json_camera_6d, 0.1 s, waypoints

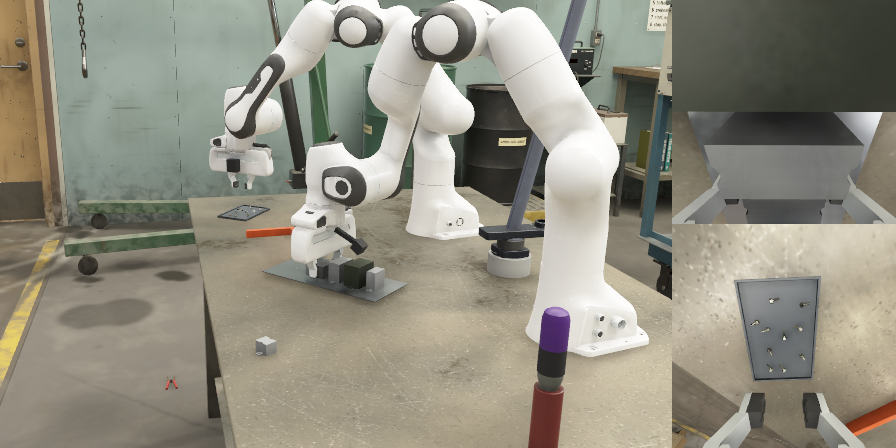R -278 -117 2188, -1 96 27, 90 13 -42, 30. L -25 97 1694, -1 96 28, -58 22 -78, 65. Camera 1346, 1 -96 -27
{"right": {"position": [-0.278, -0.117, 2.188], "rotation": [0.436, -0.242, 0.867, 0.900, 0.126, -0.417], "gripper": 0.030}, "left": {"position": [-0.025, 0.097, 1.694], "rotation": [0.814, 0.170, -0.556, -0.581, 0.218, -0.784], "gripper": 0.065}}

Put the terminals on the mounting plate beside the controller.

{"right": {"position": [-0.278, -0.117, 2.188], "rotation": [0.441, -0.246, 0.863, 0.897, 0.131, -0.421], "gripper": 0.030}, "left": {"position": [-0.024, 0.082, 1.687], "rotation": [0.809, 0.178, -0.560, -0.587, 0.209, -0.782], "gripper": 0.065}}
